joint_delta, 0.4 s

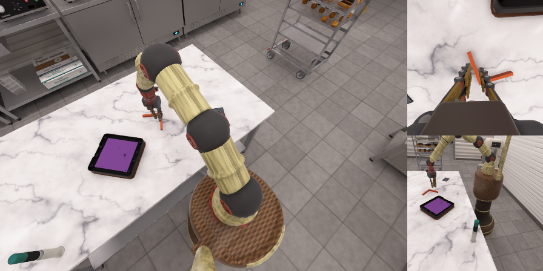R joints 2 49 13 81 0 37 -134, 706 -22 90, 0 0 -100, 74 68 0, 20. Torso joints 285. Base. Camera 34 145 999, 37 -30 -88, -62 -78 0

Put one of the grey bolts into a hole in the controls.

R499499500501498499503500 B505482500
